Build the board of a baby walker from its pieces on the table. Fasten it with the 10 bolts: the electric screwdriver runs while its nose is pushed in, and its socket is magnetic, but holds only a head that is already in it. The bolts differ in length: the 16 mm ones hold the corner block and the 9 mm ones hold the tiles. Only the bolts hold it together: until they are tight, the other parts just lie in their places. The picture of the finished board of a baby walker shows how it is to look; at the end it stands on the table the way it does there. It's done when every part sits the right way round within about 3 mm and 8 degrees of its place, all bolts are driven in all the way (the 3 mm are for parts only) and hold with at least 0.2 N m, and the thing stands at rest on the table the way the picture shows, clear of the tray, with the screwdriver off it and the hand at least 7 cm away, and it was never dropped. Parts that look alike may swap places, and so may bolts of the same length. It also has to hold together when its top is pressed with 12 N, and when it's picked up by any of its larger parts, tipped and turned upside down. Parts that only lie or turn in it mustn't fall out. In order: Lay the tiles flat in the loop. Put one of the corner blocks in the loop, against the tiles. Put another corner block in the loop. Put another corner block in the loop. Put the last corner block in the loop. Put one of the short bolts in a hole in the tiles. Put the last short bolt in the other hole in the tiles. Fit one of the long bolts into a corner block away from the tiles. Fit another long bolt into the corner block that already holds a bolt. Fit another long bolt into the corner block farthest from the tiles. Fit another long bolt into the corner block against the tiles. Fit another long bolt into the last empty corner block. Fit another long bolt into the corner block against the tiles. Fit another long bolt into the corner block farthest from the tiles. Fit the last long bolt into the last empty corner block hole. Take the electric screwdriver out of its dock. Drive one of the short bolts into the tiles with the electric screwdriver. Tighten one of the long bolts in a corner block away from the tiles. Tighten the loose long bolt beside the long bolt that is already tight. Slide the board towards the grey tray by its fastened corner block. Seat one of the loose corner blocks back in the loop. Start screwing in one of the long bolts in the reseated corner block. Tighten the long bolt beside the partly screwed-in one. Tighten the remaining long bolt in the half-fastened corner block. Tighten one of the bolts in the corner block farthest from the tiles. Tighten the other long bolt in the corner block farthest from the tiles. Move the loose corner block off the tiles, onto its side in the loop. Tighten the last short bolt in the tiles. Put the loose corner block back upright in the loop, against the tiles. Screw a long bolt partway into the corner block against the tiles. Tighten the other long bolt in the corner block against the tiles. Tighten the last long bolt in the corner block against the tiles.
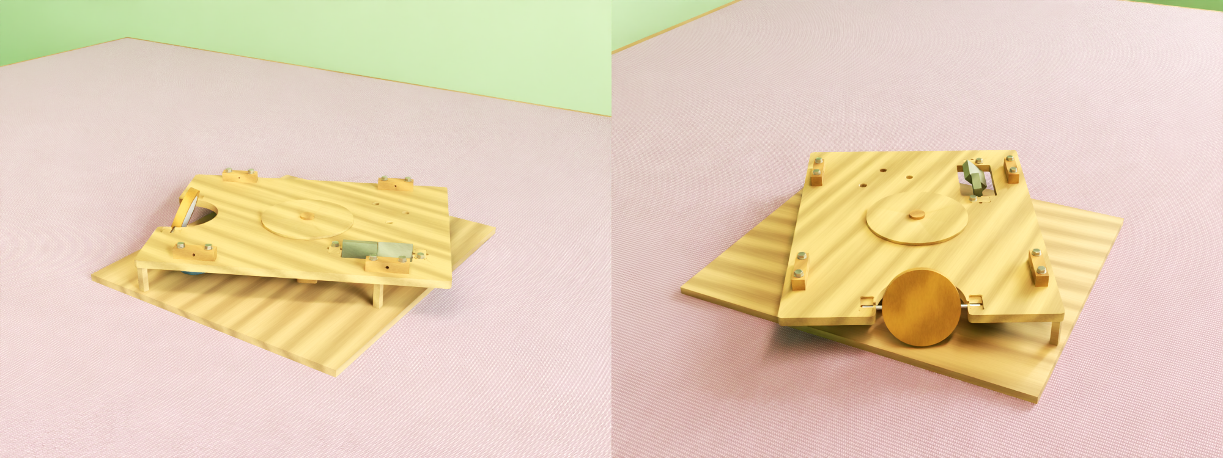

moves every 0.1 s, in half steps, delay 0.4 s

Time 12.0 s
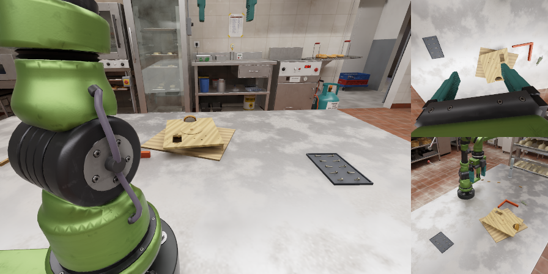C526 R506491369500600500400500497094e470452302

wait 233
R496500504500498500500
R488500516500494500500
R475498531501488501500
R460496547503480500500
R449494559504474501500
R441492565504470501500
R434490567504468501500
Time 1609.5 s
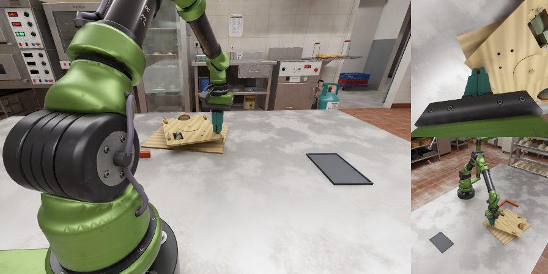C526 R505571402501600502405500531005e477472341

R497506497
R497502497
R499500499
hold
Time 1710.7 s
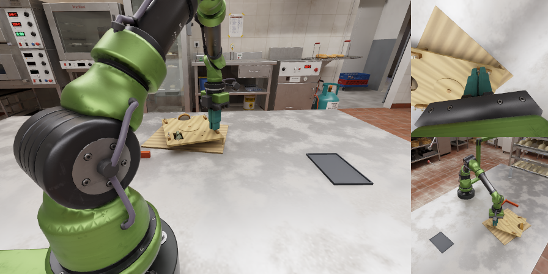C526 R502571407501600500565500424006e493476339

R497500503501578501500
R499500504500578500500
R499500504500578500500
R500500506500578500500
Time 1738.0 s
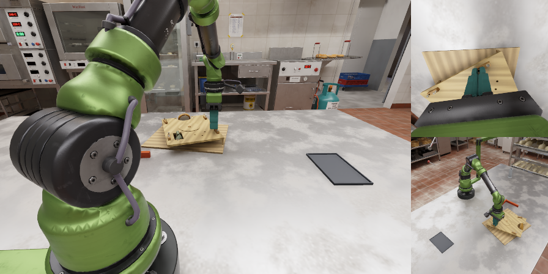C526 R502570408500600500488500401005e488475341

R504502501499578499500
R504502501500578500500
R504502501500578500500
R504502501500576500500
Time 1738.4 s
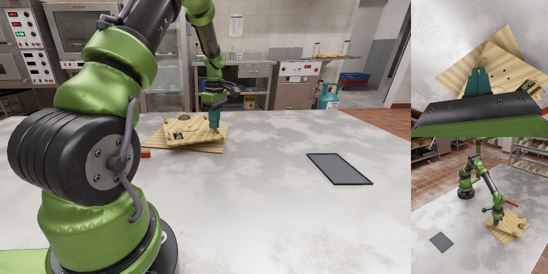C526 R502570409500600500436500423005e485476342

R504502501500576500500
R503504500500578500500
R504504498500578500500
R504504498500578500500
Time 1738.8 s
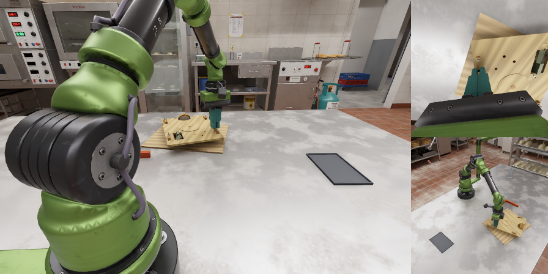C526 R503570409500600500404500471005e482476344

R503504497500578500500
R503504497500576500500
R503504497500576500500
R503504497500578500500
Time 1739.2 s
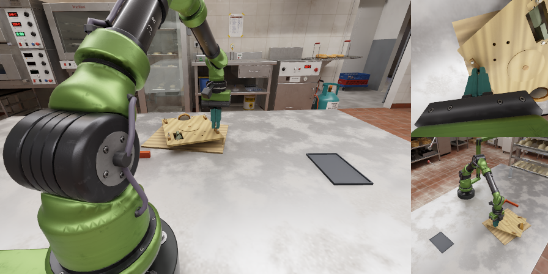C526 R504570409500600500404500527005e478476345

R501504496499578499500
R501504496499576499500
R501504496500576500500
R500504494500572500500
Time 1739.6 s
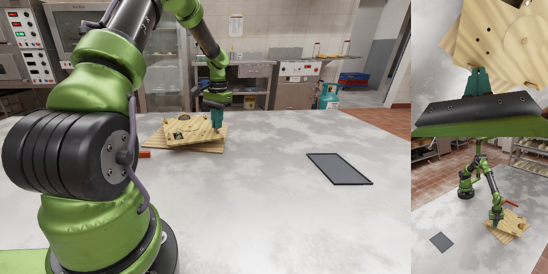C526 R505570409500600500434500575005e475477347

R500504497501560499500
R500504497500542500514
R500504497500520500507
hold
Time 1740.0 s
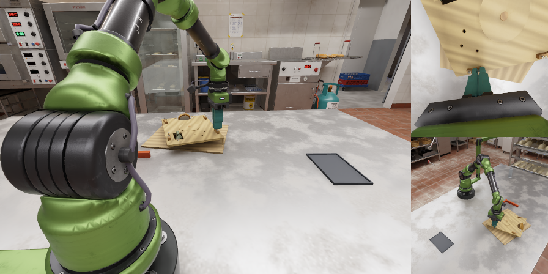C526 R505570408500600500484500599005e471477348

hold
hold
R499502499499498499497
R499500501500494500500
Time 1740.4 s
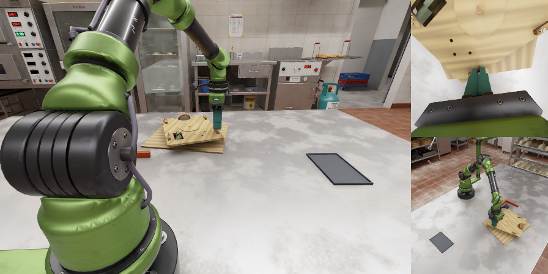C526 R505570407500600501517499599005e468478348

R500500503500480500500
R499500504500462500500
R499500504500442500497
R500500503500430500500
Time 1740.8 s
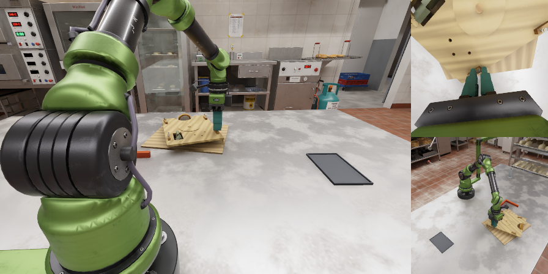C526 R505571407500600500517500599012e468478348

R500500503500424500500
R500500503500422500500
R499500504500422500500
R497500506500422500500
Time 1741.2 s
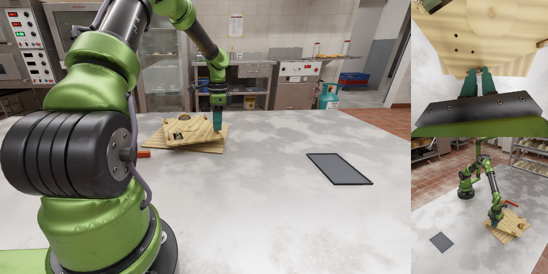C526 R505571408500600500491500600016e470477348

R496500504500422500500
R497498503500424500500
R496498502500424500500
R496498502500422500500
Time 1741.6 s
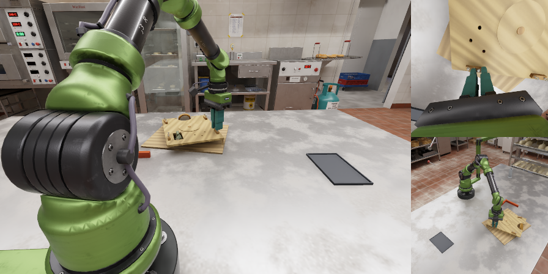C526 R505571408500600500438500579011e474477347

R497500500499422499500
R496500499499422499500
R496500499500422500500
R496500499500424500500
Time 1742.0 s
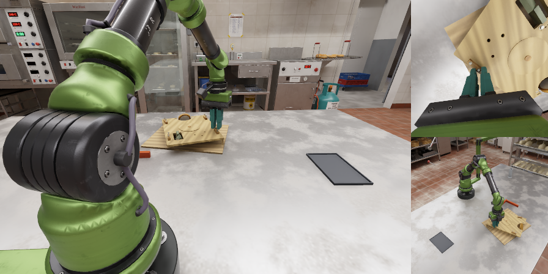C526 R504571409500600500406500533011e478476346

R496500499500424500500
R496500499500422500500
R497500497500422500500
R498500496500422500500
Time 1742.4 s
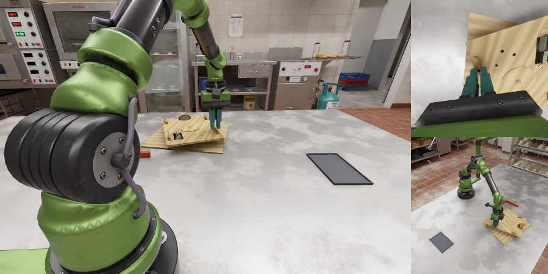C526 R503571409500600500403500476011e481476344

R498500496500424500500
R498500496500424500500
R498500496500422500500
R501500496500422500500
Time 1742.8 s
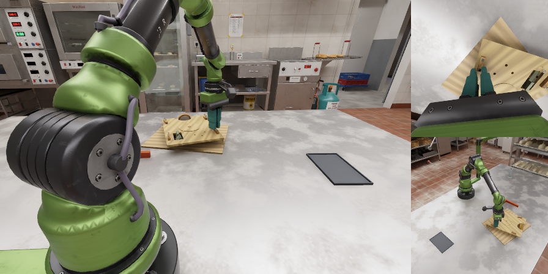C526 R502571409500600500431500427011e485476343

R501500496500422500500
R501500496500422500500
R500500497499422499500
R500500497499428499500
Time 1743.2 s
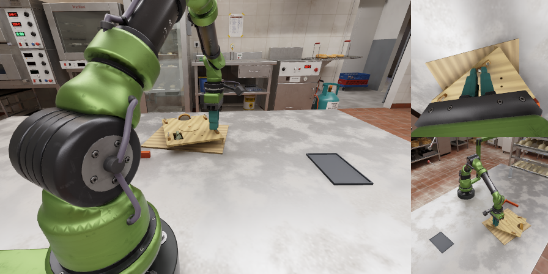C526 R502571408500600500482500402011e488476341

R503500497500442500500
R501500499500460500500
R501500499500480500500
hold
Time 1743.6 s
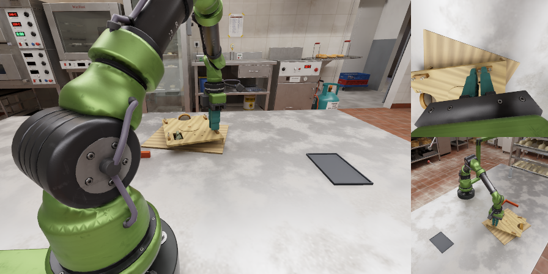C526 R502571407500600500538500408011e492476339

hold
hold
hold
hold
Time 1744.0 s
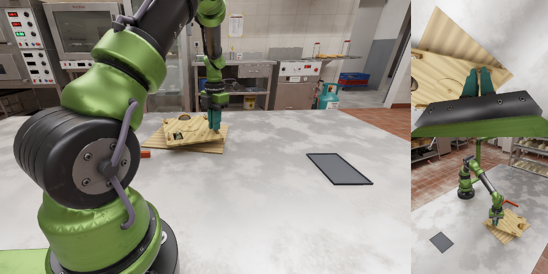C526 R502571407500600500565500424011e493476339

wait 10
R501500499500500500497
hold
R500500500500500500508
R500500500500500500497
hold
hold
hold
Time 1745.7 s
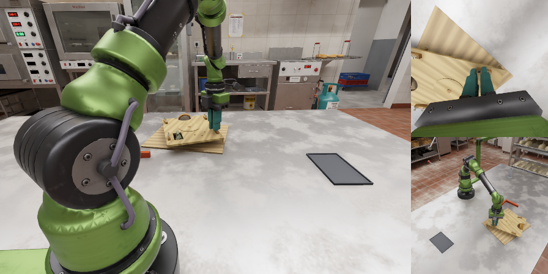C526 R502571406500600500565500424009e494476338

hold
hold
hold
R500500500500508500500
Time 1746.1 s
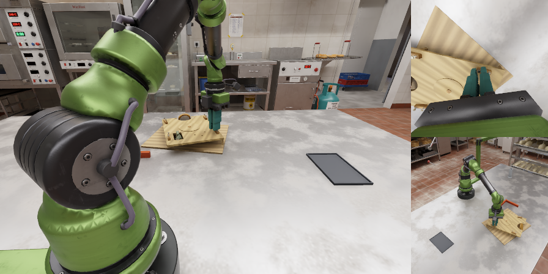C526 R502571406500600500565500424007e494476338

R499500501500524500500
R499500501500544500500
R497500503500562500500
R497500503500574500500
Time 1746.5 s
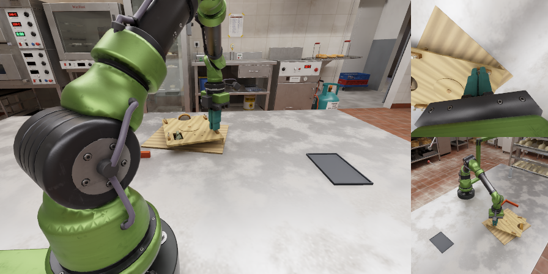C526 R502571406500600500565500424006e494476338

R499500504500576500500
R499500504501578501500
R499500504501578501500
R500500506500576500500
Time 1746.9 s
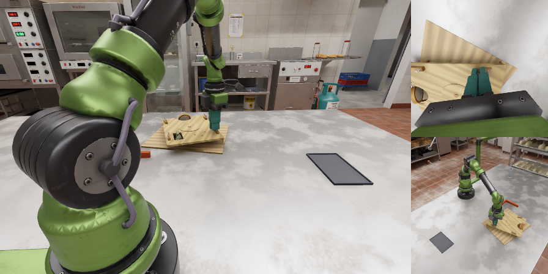C526 R502571407500600500540500408006e492476339

R500500506500576500500
R500500506500578500500
R500500506501578499500
R500500506503578500500
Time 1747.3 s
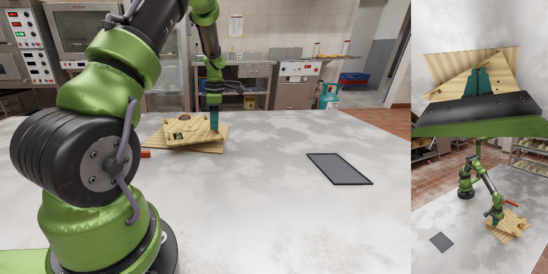C526 R502571407500600500483500401006e488475341

R500500506501576501500
R502500504501576501500
R503500503500578500500
R503500503500578500500
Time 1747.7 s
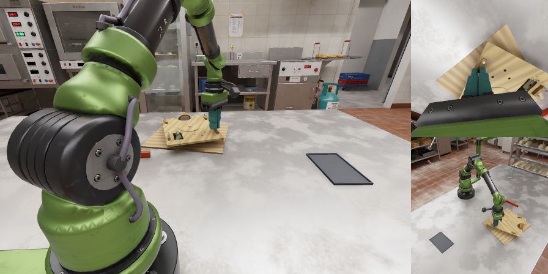C526 R503571408501600499433500426006e484476343

R504500501500578500500
R504500501503578500500
R504500501501578499500
R506500500500576500500
